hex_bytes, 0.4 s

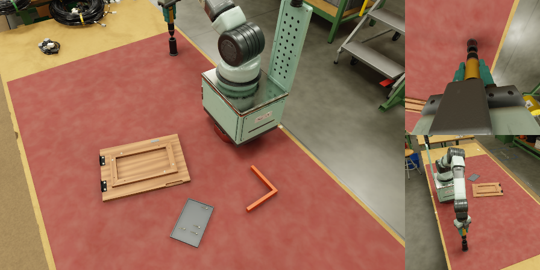R -166 726 1386, 0 100 1, 66 -1 75, 32. Camera 1690, -1 76 65, 100 1 0

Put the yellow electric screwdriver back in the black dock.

7FB800884800800800FFF
